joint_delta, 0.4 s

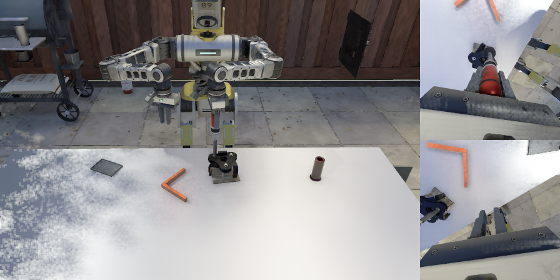R joints 87 43 -77 103 -90 101 79, 442 -180 970, 0 -1 -100, -35 -94 0, 18. L joints 95 9 -82 66 -89 100 -25, 513 22 1005, -1 0 -100, -99 -13 1, 33. Torso joints 380. Base. Camera 1594 -27 1685, -82 2 -58, 2 100 1

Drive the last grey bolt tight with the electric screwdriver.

R496500498500496496499500 L491505491508497488502490 T503 B500500500
